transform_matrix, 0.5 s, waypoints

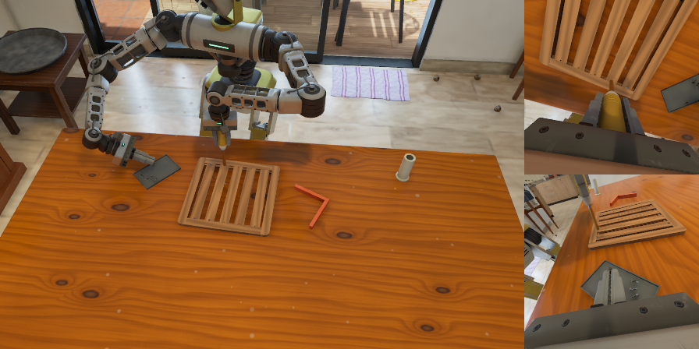R 457 -145 63, -23 85 -48, 97 26 0, 2. L 354 97 141, 1 0 -100, 34 -94 0, 31. Base. Camera 1267 555 1171, -61 -21 -77, -32 95 0
right matrix: -0.123 0.967 -0.225 0.457 0.460 0.257 0.850 -0.145 0.879 0.001 -0.476 0.063; gripper: 0.002
left matrix: 0.939 0.345 0.014 0.354 0.345 -0.939 0.001 0.097 0.013 0.004 -1.000 0.141; gripper: 0.031
base: 0.000 0.000 0.000

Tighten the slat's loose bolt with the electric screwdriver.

right gripper: 0.000
left matrix: 0.938 0.345 0.012 0.354 0.345 -0.939 0.004 0.098 0.013 0.000 -1.000 0.135; gripper: 0.021
